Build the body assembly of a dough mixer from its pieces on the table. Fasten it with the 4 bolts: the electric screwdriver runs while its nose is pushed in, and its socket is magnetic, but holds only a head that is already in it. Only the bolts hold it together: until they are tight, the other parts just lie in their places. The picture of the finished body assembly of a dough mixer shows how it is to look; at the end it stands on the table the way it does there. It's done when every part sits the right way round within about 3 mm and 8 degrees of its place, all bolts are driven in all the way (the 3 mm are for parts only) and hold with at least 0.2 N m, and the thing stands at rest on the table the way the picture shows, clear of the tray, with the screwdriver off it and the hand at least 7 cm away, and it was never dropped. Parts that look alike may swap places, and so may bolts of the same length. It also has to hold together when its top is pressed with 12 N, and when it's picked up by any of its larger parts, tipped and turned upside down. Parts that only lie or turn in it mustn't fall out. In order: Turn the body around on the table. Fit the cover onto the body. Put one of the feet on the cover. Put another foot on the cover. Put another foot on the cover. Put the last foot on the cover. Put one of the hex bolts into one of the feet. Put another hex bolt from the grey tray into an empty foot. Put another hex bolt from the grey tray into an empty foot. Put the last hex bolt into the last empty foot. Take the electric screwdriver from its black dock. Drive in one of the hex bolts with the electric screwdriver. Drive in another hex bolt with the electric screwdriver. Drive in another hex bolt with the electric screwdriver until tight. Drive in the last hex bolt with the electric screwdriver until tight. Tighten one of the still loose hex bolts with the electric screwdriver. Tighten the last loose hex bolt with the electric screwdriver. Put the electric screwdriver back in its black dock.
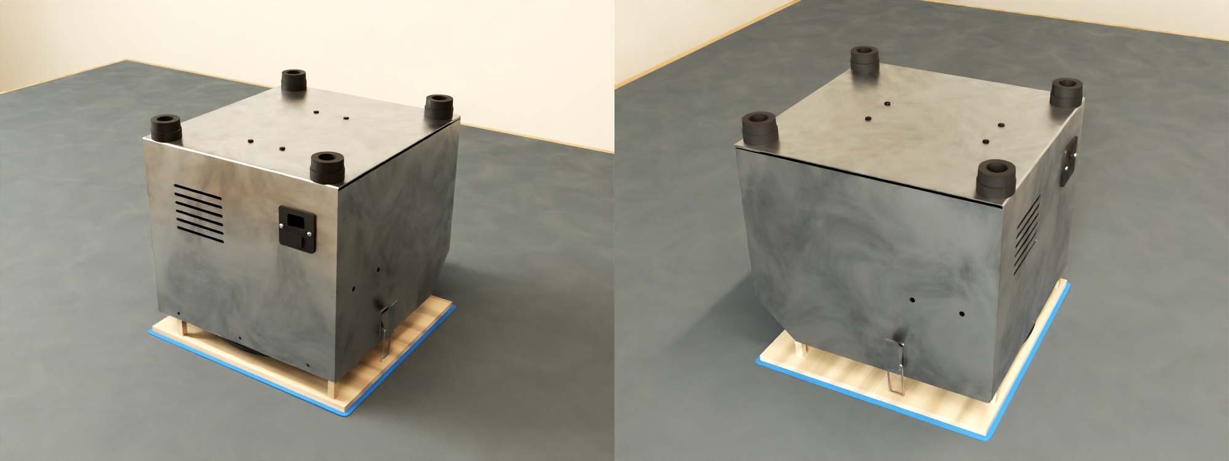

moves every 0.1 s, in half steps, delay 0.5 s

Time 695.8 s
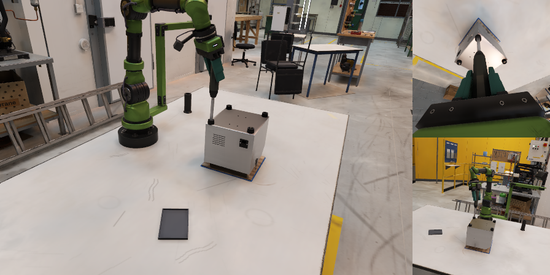C527 R508554470532593517454500589033e433507514

R501500503
R502500501
R502500501
R500500500
hold
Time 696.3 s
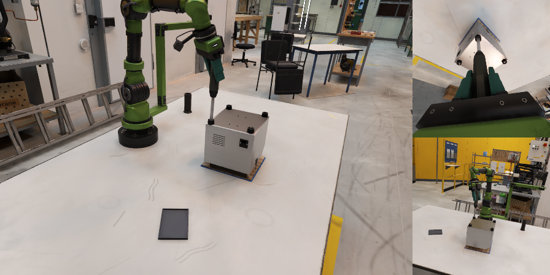C527 R508554470532593517454500589033e432507514

hold
hold
hold
hold
hold
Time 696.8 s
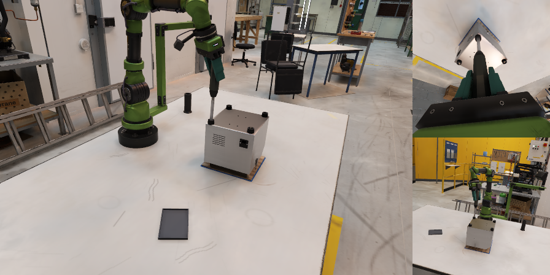C527 R508554471531594516454500589033e433507513

hold
hold
R500502500
R498504499
R498506499
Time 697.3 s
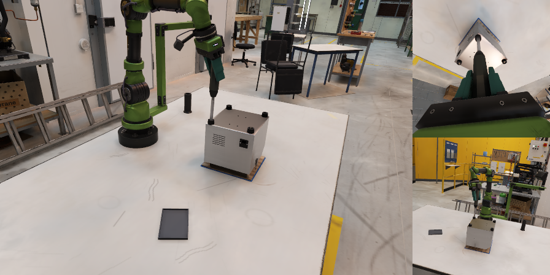C527 R508554471531593516454500589033e433507514

R500508500
hold
R500506500499500502500
R500506500
hold
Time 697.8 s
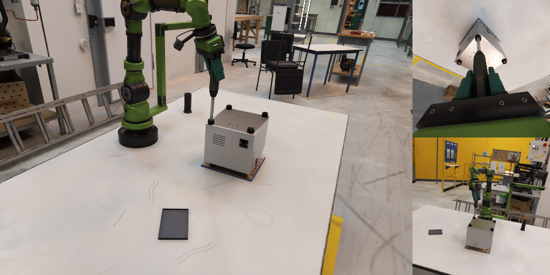C527 R508554471532593516454500589033e432507514

hold
R498506499
hold
hold
R500506500
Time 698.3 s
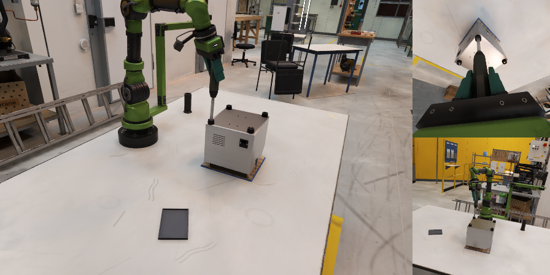C527 R508555471532593516454500589033e432507514

R500508500
hold
hold
hold
hold
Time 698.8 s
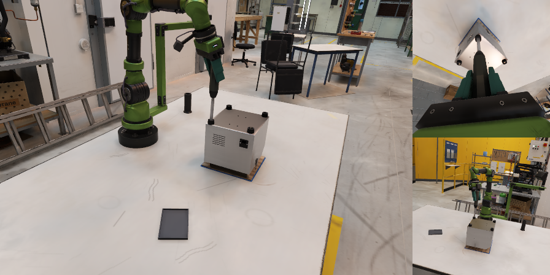C527 R508555471532593516454500589033e432507514

hold
hold
hold
R498506499
hold
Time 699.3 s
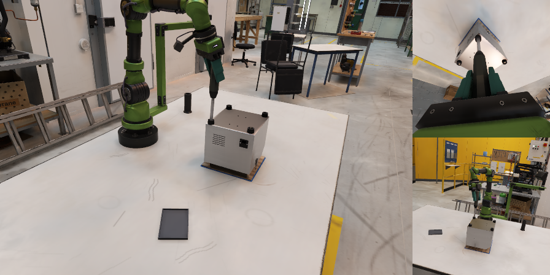C527 R508555471531594516454500589033e432507514

hold
hold
R500508500
hold
hold
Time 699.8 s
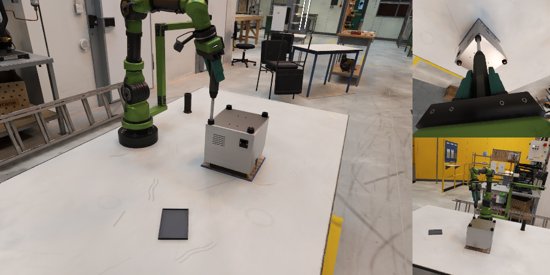C527 R508555471532593516454500589033e432507514

hold
hold
hold
hold
hold
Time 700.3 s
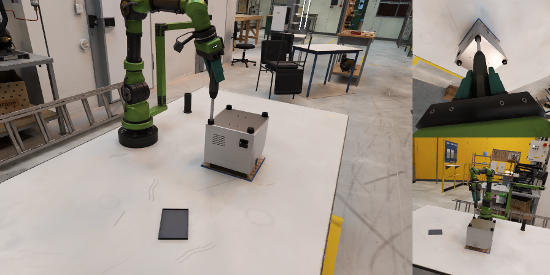C527 R508555471531594516454500589033e432507514

hold
R500502500
R500500500
R500500500
R500500500
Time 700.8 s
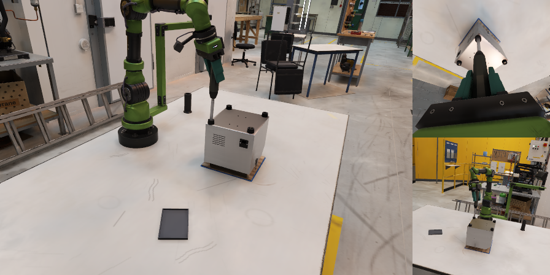C527 R508555471531594516454500589033e432507514

hold
hold
hold
hold
hold
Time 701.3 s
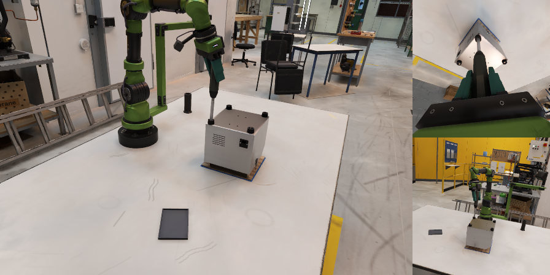C527 R508555471531594516454500589033e432507514

hold
hold
hold
hold
hold
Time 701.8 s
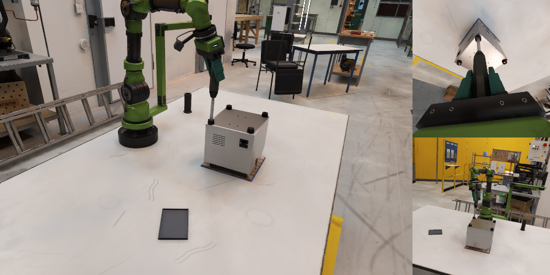C527 R508555471531594516454500589033e433507514

hold
hold
hold
hold
hold
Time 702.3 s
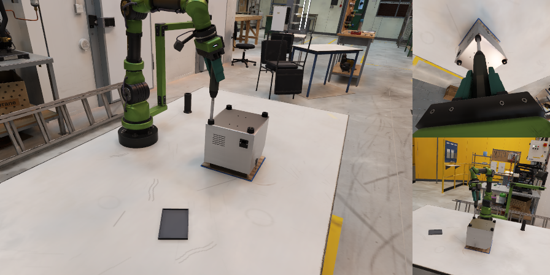C527 R508555471531594516454500589033e433507514

hold
hold
hold
hold
hold
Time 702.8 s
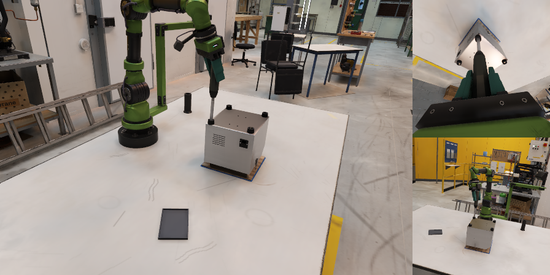C527 R508555471531594516454500589033e433507514

hold
hold
hold
hold
hold
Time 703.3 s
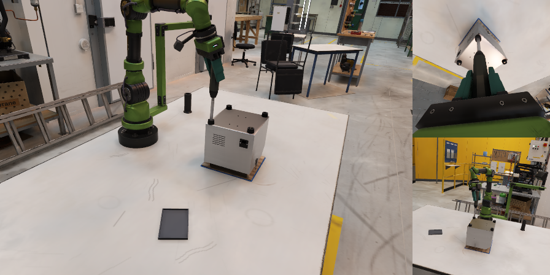C527 R508555471531594516454500589033e433507514

hold
hold
hold
hold
hold
